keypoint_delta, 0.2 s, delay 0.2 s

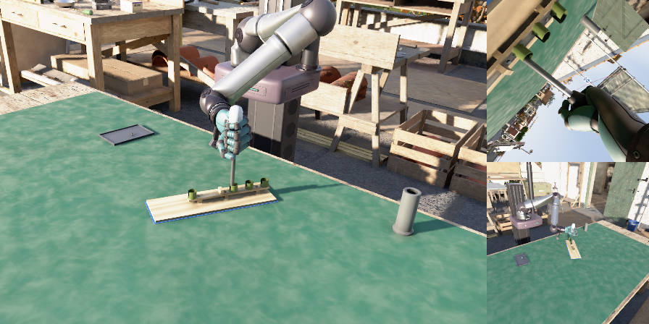R -21 443 945, -34 5 -94, 94 8 -33, 0, tips 35 65 102, 20 39 67, 6 37 67, -9 32 64, -22 31 61. Base. Camera 604, 2 44 90, 100 -5 0

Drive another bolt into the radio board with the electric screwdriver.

R501502500499501499499501499t500501499i500507490m501508490r499510492l500509488 B500500500
